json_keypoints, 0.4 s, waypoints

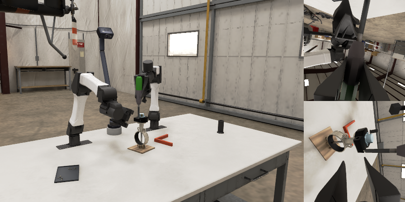R 364 -129 196, -9 88 -46, 2 47 88, 40. L 367 -58 307, 52 -79 -31, 83 55 -1, 30. Camera 1438 -815 511, -77 61 -17, 62 79 2
{"right": {"points": [374.2, -234.5, 251.5, 363.2, -142.7, 169.3, 364.2, -114.5, 222.7]}, "left": {"points": [304.0, 37.5, 344.5, 387.9, -43.8, 307.2, 346.0, -71.6, 307.5]}}

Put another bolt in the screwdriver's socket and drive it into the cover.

{"right": {"points": [366.6, -234.3, 245.8, 357.0, -132.8, 181.7, 357.5, -123.5, 199.4]}, "left": {"points": [304.0, 37.5, 344.5, 383.8, -46.6, 307.2, 350.2, -68.9, 307.5]}}
